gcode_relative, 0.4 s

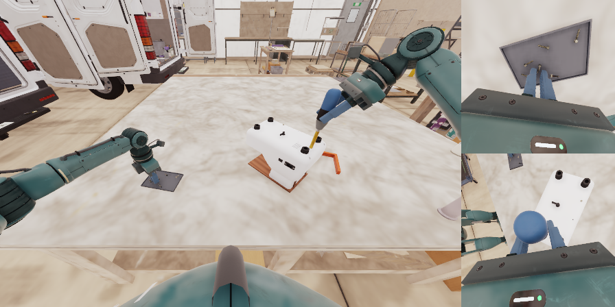R 536 -274 315, 13 60 -79, 98 -21 0, 36. L 539 320 21, 0 0 -100, -64 -77 0, 9. Base. Head 0 40. Camera 114 0 520, 77 0 -64, 0 -100 0

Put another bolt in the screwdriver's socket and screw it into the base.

T1 G91 G1 X0.0 Y0.0 Z0.0 A0.0 B0.0 C0.0 S26.2
T2 G91 G1 X0.2 Y-0.9 Z-7.1 A0.0 B0.0 C0.0 S19.2
